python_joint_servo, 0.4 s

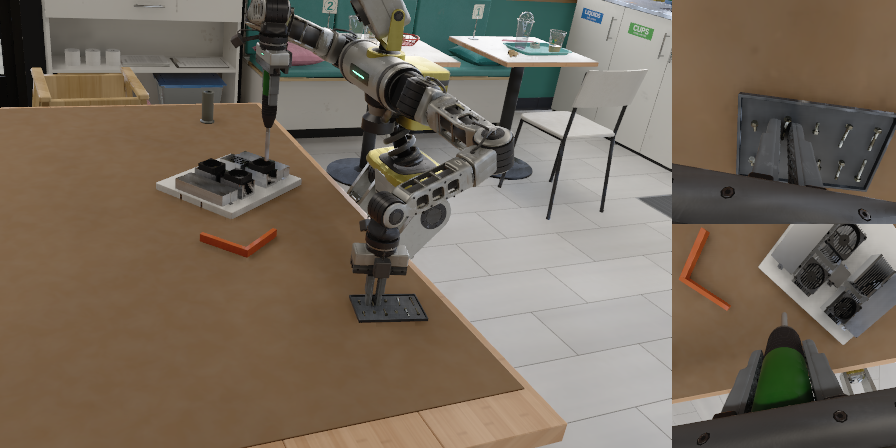R joints 111 -4 -81 74 -71 102 -99, 387 90 301, 0 0 -100, 0 -100 0, 37. L joints 106 98 -125 89 -92 72 -114, 297 575 15, 0 0 -100, -96 28 0, 9. Torso joints 339. Base. Camera 946 1704 818, -39 -81 -44, -92 38 11
right.servo_j([1.939, -0.062, -1.417, 1.286, -1.244, 1.787, -1.728])
right.gripper.move(0.037)
left.servo_j([1.858, 1.713, -2.174, 1.561, -1.607, 1.248, -1.998])
left.gripper.move(0.009)
torso.move(0.339)
base.move(0.000, 0.000, 0.000)

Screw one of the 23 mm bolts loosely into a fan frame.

right.servo_j([1.941, -0.064, -1.416, 1.282, -1.243, 1.790, -1.730])
right.gripper.move(0.000)
left.servo_j([1.855, 1.710, -2.176, 1.560, -1.608, 1.243, -1.996])
left.gripper.move(0.006)
